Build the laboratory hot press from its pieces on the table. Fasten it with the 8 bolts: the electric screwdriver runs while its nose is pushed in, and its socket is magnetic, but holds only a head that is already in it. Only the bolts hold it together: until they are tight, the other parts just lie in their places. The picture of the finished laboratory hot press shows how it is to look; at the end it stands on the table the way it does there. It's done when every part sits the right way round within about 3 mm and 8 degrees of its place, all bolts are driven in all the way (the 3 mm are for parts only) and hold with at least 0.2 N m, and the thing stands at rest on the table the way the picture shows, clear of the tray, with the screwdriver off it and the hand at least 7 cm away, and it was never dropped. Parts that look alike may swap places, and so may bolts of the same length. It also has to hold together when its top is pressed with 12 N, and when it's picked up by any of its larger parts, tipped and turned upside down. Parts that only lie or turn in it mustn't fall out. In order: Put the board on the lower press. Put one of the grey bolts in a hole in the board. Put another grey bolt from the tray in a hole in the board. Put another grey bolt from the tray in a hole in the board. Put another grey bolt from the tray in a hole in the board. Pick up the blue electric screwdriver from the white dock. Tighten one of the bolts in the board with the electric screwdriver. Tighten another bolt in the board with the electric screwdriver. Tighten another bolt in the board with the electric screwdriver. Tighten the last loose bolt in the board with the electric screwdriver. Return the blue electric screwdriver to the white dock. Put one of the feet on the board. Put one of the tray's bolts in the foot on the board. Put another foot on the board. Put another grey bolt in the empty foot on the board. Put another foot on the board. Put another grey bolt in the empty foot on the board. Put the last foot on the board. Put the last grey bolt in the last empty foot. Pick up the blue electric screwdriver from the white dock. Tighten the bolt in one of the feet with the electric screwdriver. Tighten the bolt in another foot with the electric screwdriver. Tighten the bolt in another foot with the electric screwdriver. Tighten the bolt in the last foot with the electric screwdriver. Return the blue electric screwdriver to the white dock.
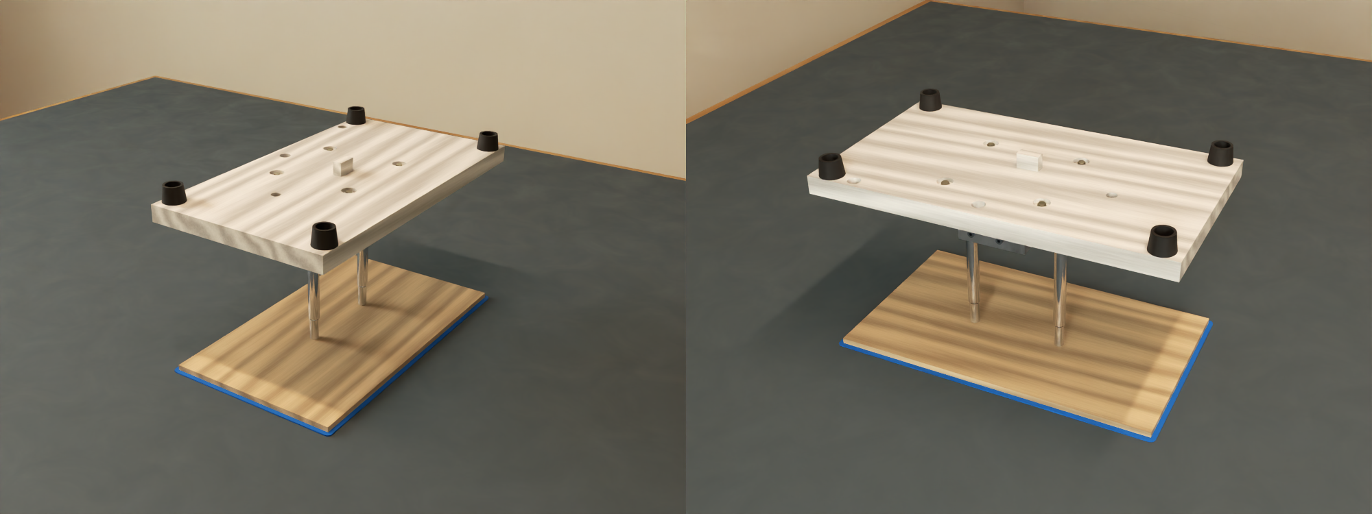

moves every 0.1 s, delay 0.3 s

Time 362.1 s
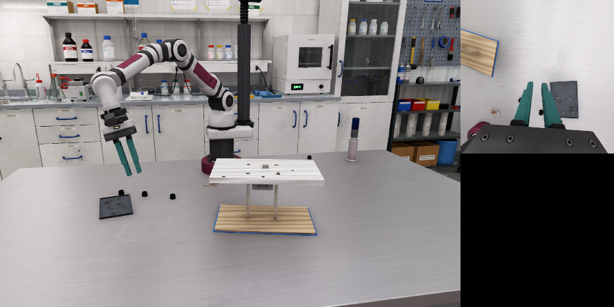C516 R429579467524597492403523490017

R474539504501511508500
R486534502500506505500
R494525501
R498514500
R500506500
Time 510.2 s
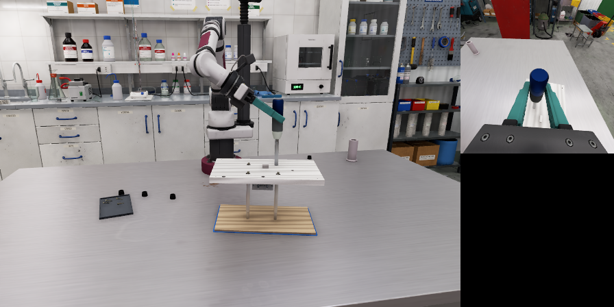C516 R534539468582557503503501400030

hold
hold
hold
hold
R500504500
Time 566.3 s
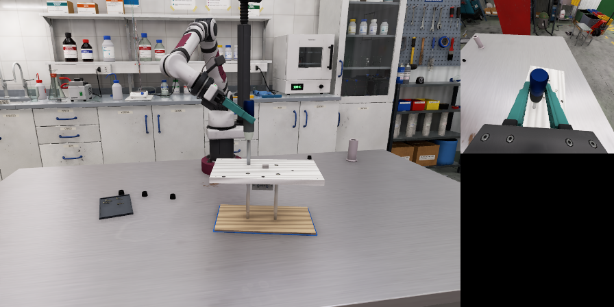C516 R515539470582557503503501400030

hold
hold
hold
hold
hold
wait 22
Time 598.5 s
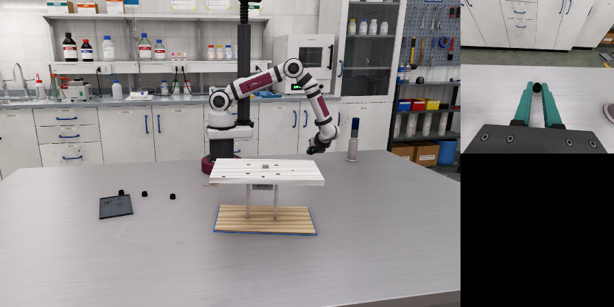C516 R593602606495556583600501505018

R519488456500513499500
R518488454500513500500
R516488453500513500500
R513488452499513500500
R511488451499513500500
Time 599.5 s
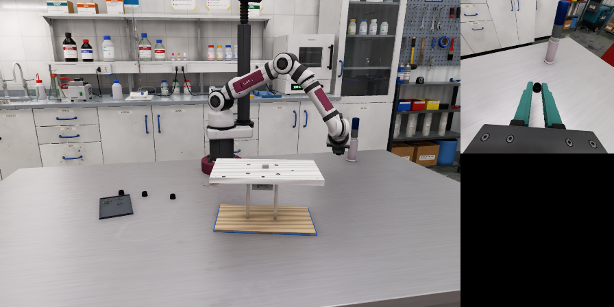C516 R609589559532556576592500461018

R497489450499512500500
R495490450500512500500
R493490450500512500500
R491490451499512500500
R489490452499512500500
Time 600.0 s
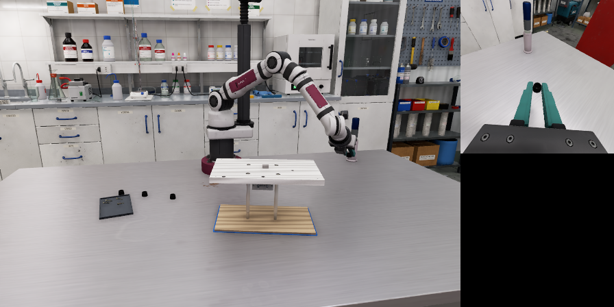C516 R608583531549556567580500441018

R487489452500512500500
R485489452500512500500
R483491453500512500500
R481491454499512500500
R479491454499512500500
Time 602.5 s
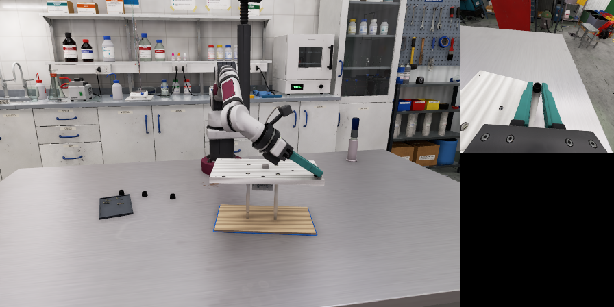C516 R555568441582556508510500401018

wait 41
R500501500
R500502500
R500502500
R500502499
R500502499
R500502500
hold
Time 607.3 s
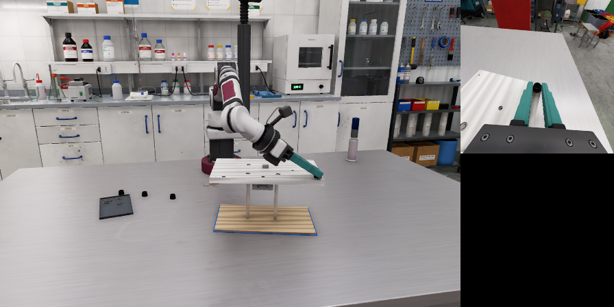C516 R555569441582556509510500401018

R500501500
hold
hold
hold
hold
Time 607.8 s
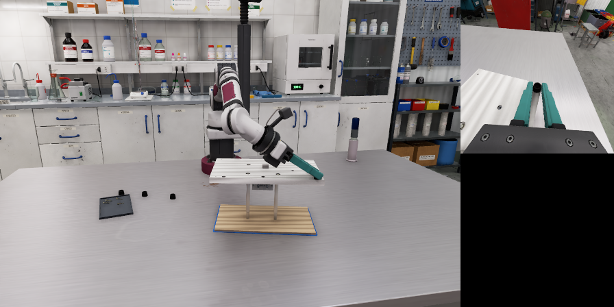C516 R555569441582556508510500401018

hold
hold
hold
hold
hold
hold
hold
hold
hold
hold
hold
hold
hold
hold
hold
hold
R500500500500500500514
R500500500500500500509
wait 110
R500497500
R500489500
R498484501501500500500
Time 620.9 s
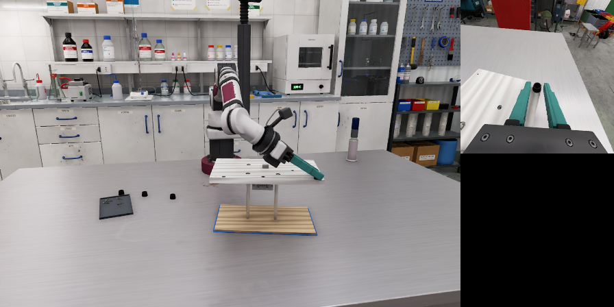C516 R555569441582556508510500401027

R494487502502502501500
R487492504504504503500
R474496507508509506500
R462498511511513509500
R455500514514515510500
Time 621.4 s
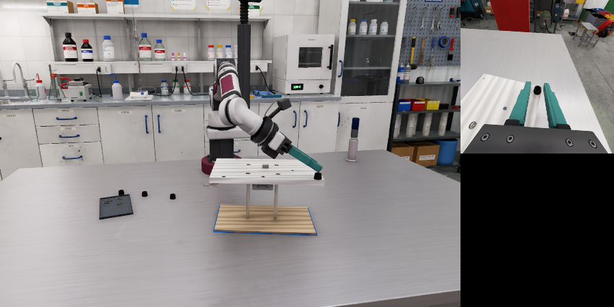C516 R553564442582557508508502400027

R452501515516517511490
R450500515516518511500
R449500515515518511500
R449501515515519511500
R449501515515519510500
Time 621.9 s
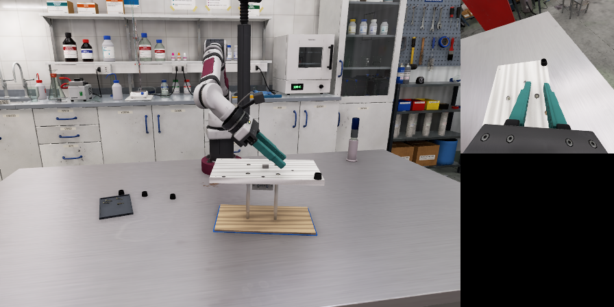C516 R530563449573568501478524406020

R450500515515520510500
R450500516514520510500
R450501516514520510500
R450501515514520510500
R450500514513521509500
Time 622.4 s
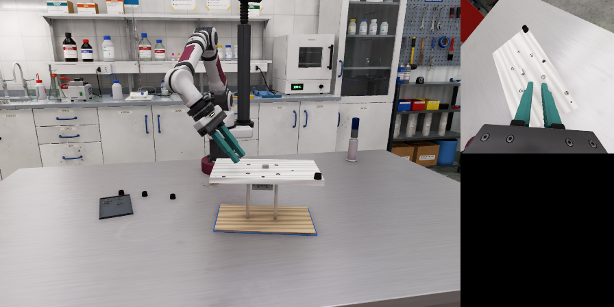C516 R503563457559580496441540430017

R449500515513521509500
R449500515513521509500
R449501515512522509500
R449501515511522510500
R449502515511522510500
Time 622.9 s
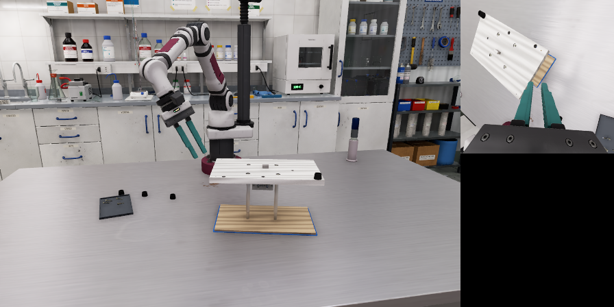C516 R476563465544590496414541469017

R448507515511522509500
R449514515510521508500
R452523515509520509500
R454530514508520509500
R455533513508519508500
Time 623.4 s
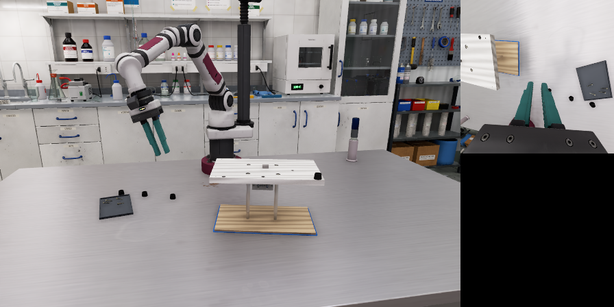C516 R448565474530595500406529515017

R456535512507519508500
R457536512507519508500
R460537511506517508500
R464539510505515508500
R470539508504512506500
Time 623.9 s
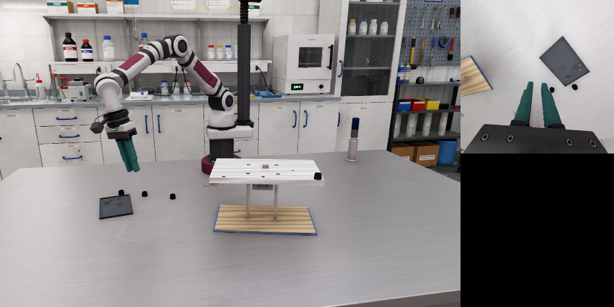C516 R422584482517598507417511555017

R482536505502508504500
R491529502
R497518500500501502500
R499509500
R500504500
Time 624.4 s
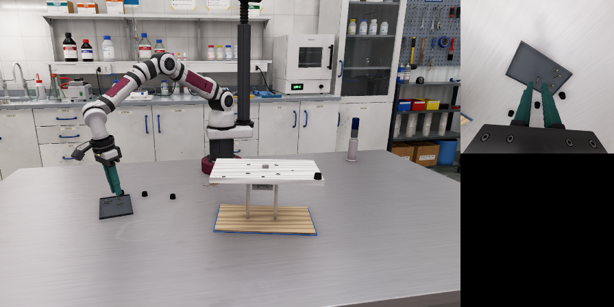C516 R409601486512599511428501569017

hold
hold
hold
hold
hold
hold
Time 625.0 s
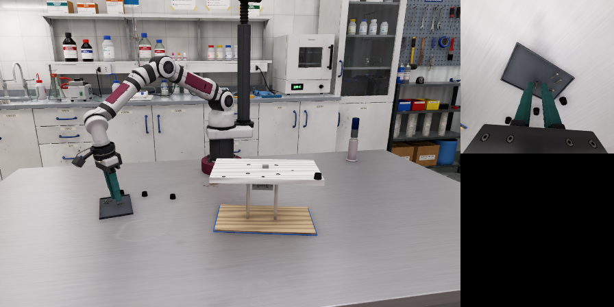C516 R409605486510599510428500570017

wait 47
R500501500500503500495
R500503500500507500500
R499506499500509500500
R499511499500507500500
R500512500
R500508501
R500504501
hold
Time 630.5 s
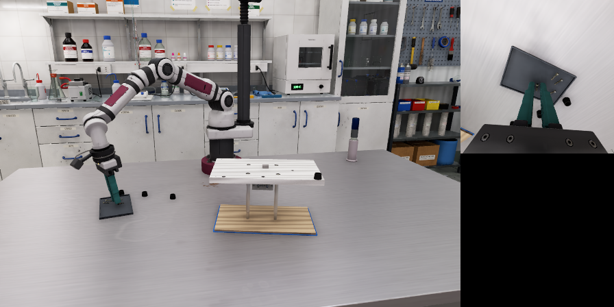C516 R409608486511599509436500577012

hold
R500501500500500500488
hold
hold
hold
hold
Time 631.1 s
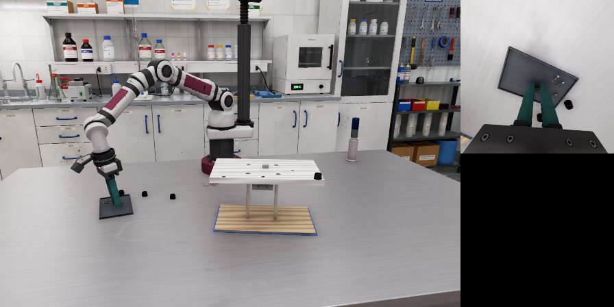C516 R409610486511599509436500577011

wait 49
R500499500
R500495500
R501485500
R502473500
R508463497499496498500
R516457494498492496500
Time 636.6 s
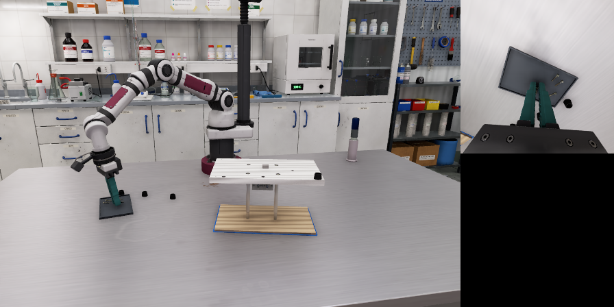C516 R409608486511599509436500577006

R525457492497489494500
R532458491496486492500
R536460490495484491500
R538461489494484490500
R539461489494484490500
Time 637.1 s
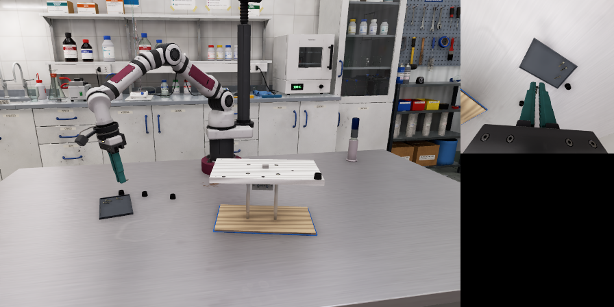C516 R419585483516598506425509566006

R539461489494483490500
R540463489493482490500
R541465488492482490500
R545473487490481489500
R548482486489479488500
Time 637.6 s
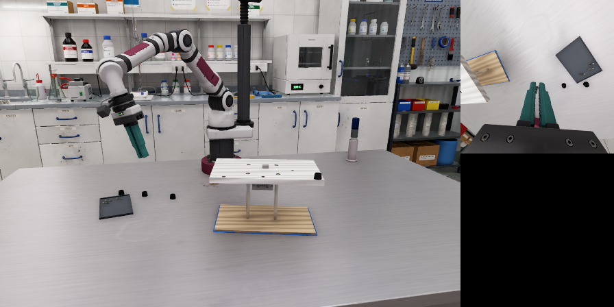C516 R438566477529596502413526541006

R549490485488479488500
R549496485487479488500
R549499485486479488500
R549499484486479488500
R549500484485480488500
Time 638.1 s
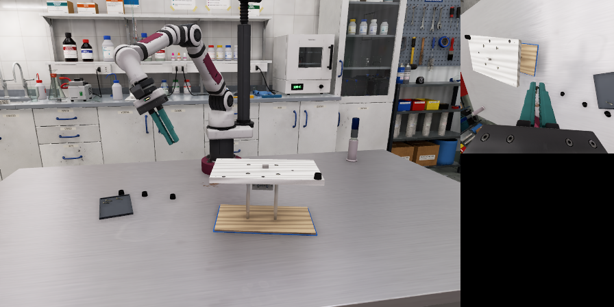C516 R465555469549587498413548495006

R549500484484481487500
R549500485484481487500
R549499485483481488500
R549499485482482487500
R549500485482483487500
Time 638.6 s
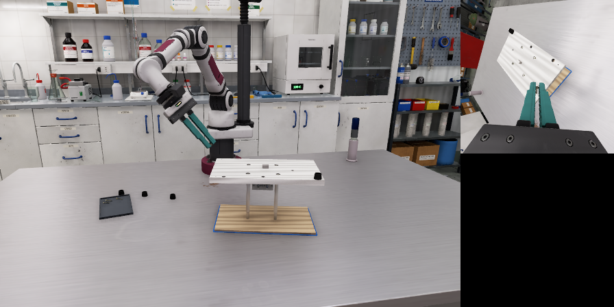C516 R489555461565576497432557455006

R549501485482483487500
R549501485481484486500
R548501485481485486500
R549500485480486486500
R549500485480486485500
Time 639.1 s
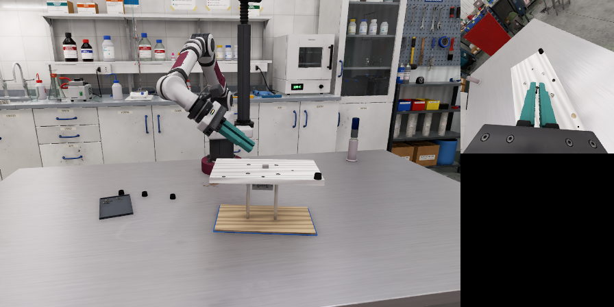C516 R516555453581559501466548419006

R548500485480487485500
R546500486481489485500
R542500487482491486500
R532503490486494489500
R520509493491497493500
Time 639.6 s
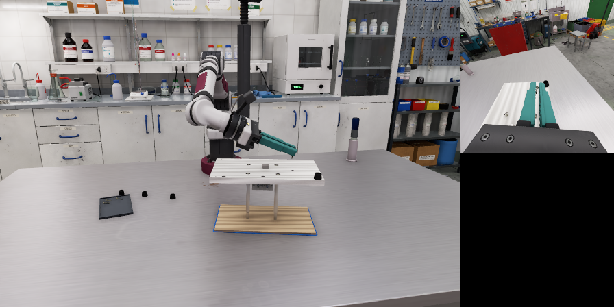C516 R542555445592538507500519402006

R510513496495499496500
R504515499
R501512500
hold
hold
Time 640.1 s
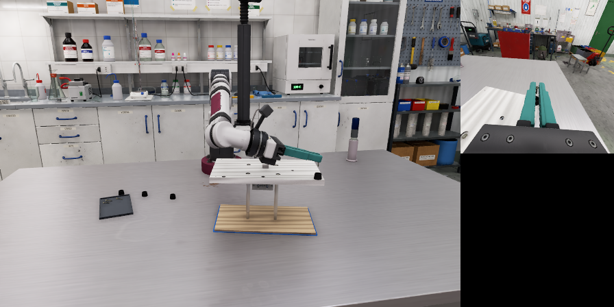C516 R554559441596526510510500401006

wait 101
R500501500
R500503500
R500504500
R500504500
R500504500
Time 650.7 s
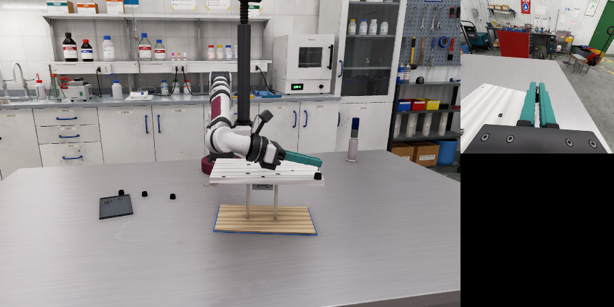C516 R554561441596526510510500400006

R500504500
R500503500
R500502500
R500502500
R500502500
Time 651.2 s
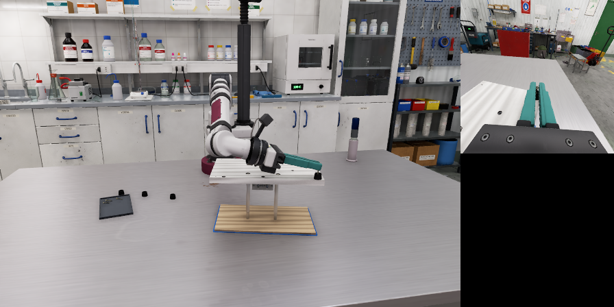C516 R554564441596526510510500400006

R500502500
R501502500
hold
R500501500
R500502500
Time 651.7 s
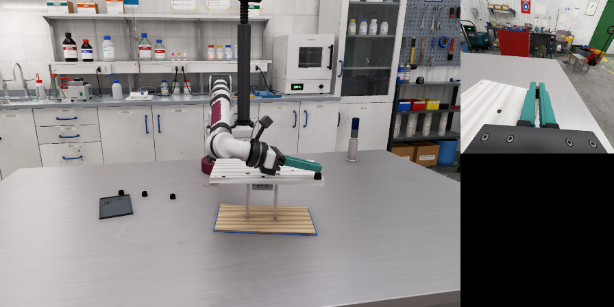C516 R555565441596526510510500400006

hold
R500500500
hold
hold
hold
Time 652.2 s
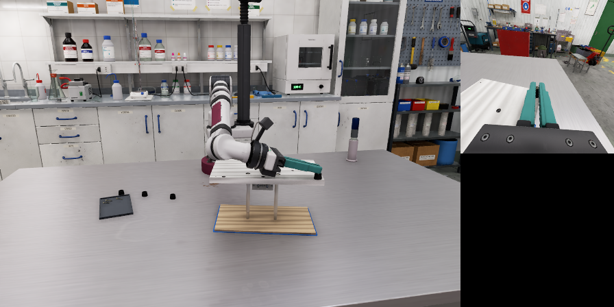C516 R555565441596526510510500400006

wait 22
R500500500500500500509
hold
R500501500
hold
hold
hold
hold
hold
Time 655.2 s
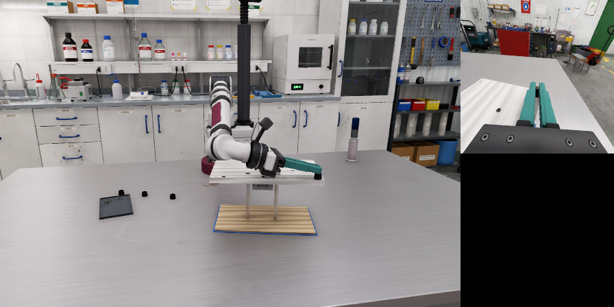C516 R555565441596526510510500400007

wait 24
R499500500500500500514
R499500500500500500508
R500500500
R500500500500500500497
hold
hold
R500500500500500500497
hold
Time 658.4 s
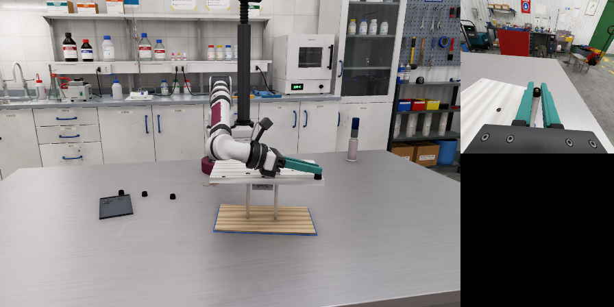C516 R554565441596526510510500400015

hold
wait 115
R500499500
R500491500
R500483500
R496485502500500502500
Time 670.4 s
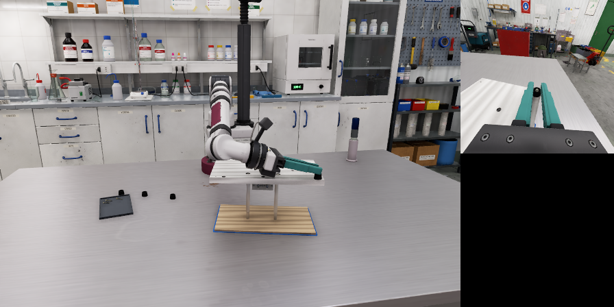C516 R554565441596526510510500400015

R490491506498500504500
R478496512496499507500
R467498518495499510500
R460499523494498513500
R455500526493497515517
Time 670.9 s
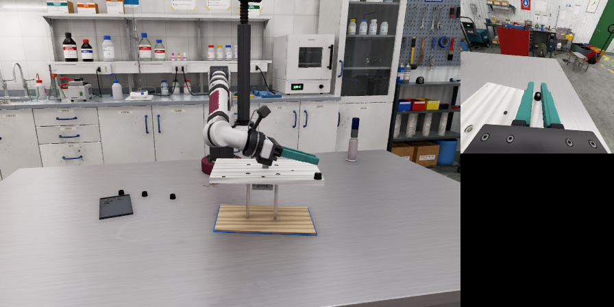C516 R551559443595530509510498400015

R454501527494496515500
R454501527495494515500
R454501526495493515500
R454500527496493514500
R454500527496492514500
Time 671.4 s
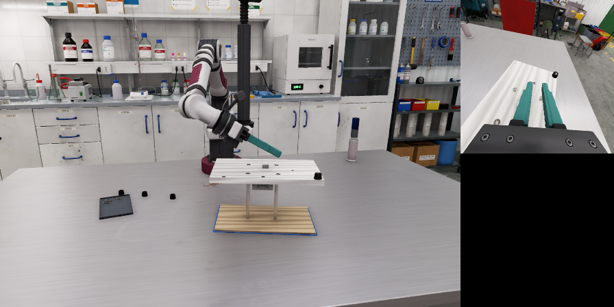C516 R528559456585553506514490402026

R455501526497491513500
R455501526498490513500
R454501526498490513500
R453506526498489512500
R454513526499489511500
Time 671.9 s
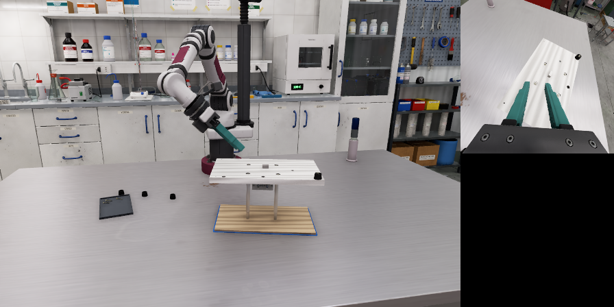C516 R504559471568572511529487405032

R456522525499489510500
R458530524500489510500
R459535523500488509500
R460536522500488508500
R460536522501488508500
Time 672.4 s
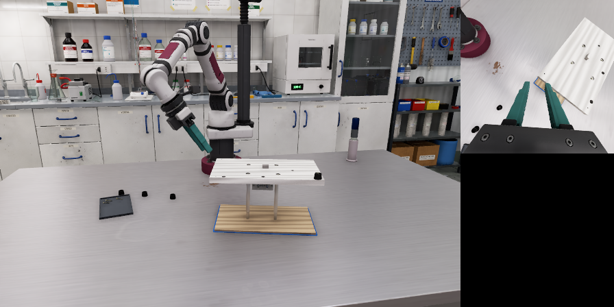C516 R477568486549585519550491414032

R461537522501488507500
R465538519501490506500
R470540516500491505500
R481537510500494504500
R491532505500497503500
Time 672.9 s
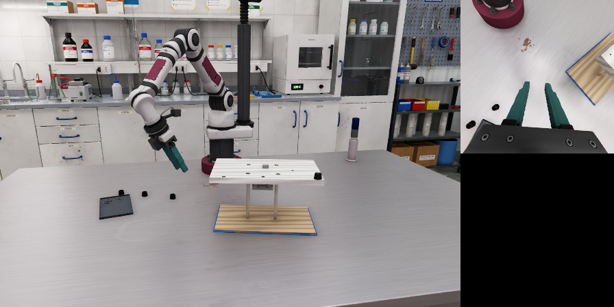C516 R458586497535589528566497425032

R496522502
R498511501
R500504500
hold
hold
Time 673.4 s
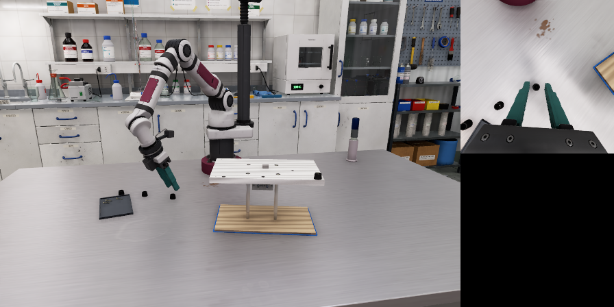C516 R451602501530590531572500430032

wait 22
R500501500
R500503501
R500507501
R500511501
R500512500
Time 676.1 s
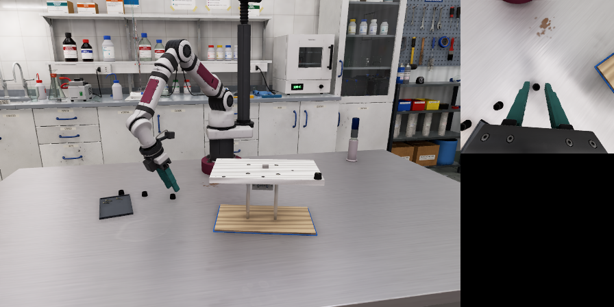C516 R451603501529591531572500430032

R500512499
R500509500
R500505500
R500502500
hold
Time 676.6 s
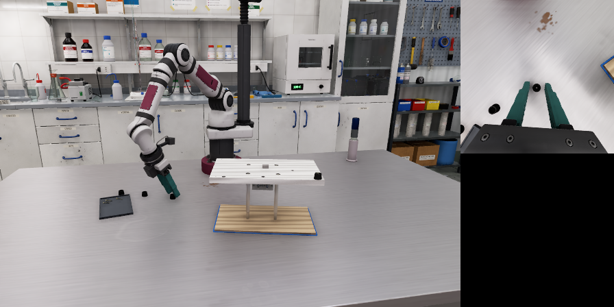C516 R451608501529591531572501430032

R500500500500500500468
hold
hold
hold
hold
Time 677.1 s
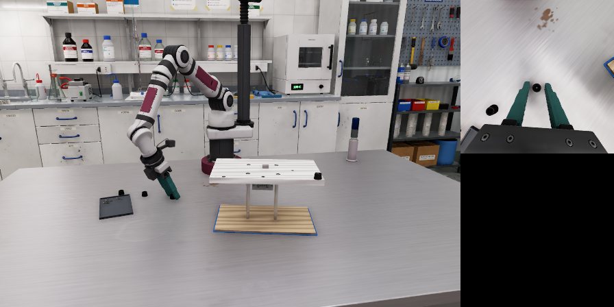C516 R451610501529591531572501430029

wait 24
R500496500
R500488500
R501482498
R501483493500502500500
R503484486500504501500
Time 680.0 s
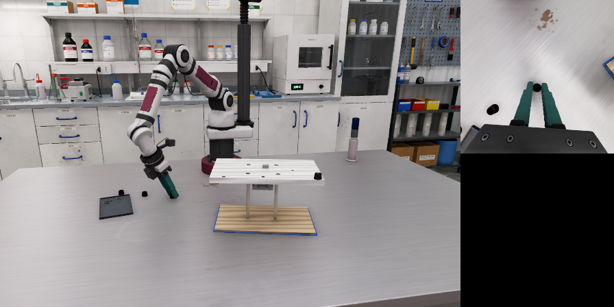C516 R451608501529591531572500430018

R506482476500507502500
R509479467500510503500
R513477461499512502500
R516476460498513502500
R519475460498513501500
